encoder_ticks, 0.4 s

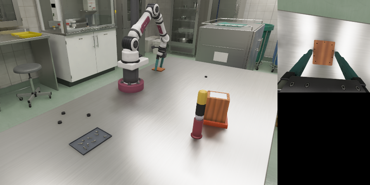R joints -90 47 98 6 43 63, -44 424 19, -17 -1 -99, -4 100 0, 80. Camera 745 -935 530, -53 73 -43, 81 59 0
1022,2588,3160,2115,2533,2765,80

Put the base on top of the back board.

1023,2591,3161,2118,2527,2763,55
